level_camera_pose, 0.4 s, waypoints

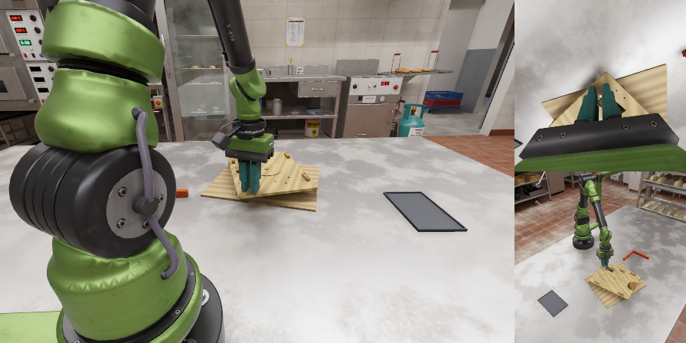R -19 264 484, 0 100 0, -92 0 40, 13. Camera 314, -1 43 90, 100 1 0
R495566371500600500408500540013

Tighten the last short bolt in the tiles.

R496566371500600500400500493013
